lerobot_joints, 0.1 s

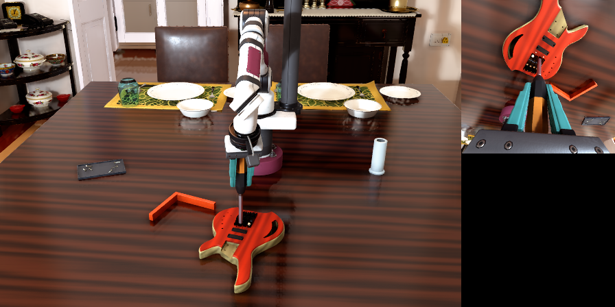R joints 2 42 78 -33 95 140, 399 -36 910, -34 -6 -94, 17 -98 0, 28. Camera 1430 4 1467, -90 -6 -42, -6 100 -1
{"j1.pos": 2.4, "j2.pos": 42.1, "j3.pos": 77.9, "j4.pos": -33.4, "j5.pos": 95.4, "j6.pos": 140.4, "grip.pos": 34}

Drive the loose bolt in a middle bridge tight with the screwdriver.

{"j1.pos": 2.4, "j2.pos": 42.1, "j3.pos": 78.6, "j4.pos": -32.8, "j5.pos": 94.0, "j6.pos": 140.9, "grip.pos": 22}
